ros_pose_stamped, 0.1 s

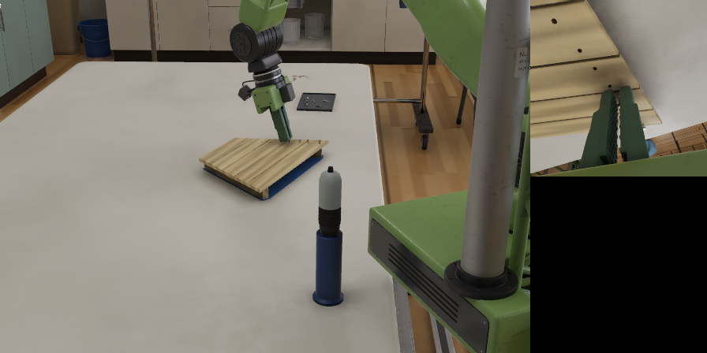R 741 134 794, -21 -21 -96, 74 -68 -1, 6. Base. Camera -717 714 1381, 86 -31 -39, -35 -94 -2
pose: {position: {x: 0.7406, y: 0.1345, z: 0.7938}, orientation: {x: 0.905, y: 0.399, z: -0.138, w: 0.055}}
gripper: {position: 0.0059}
base: {forward: 0.0000, left: 0.0000, turn_left: 0.000}

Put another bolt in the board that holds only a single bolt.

gripper: {position: 0.0209}
base: {forward: -0.0001, left: -0.0001, turn_left: 0.000}
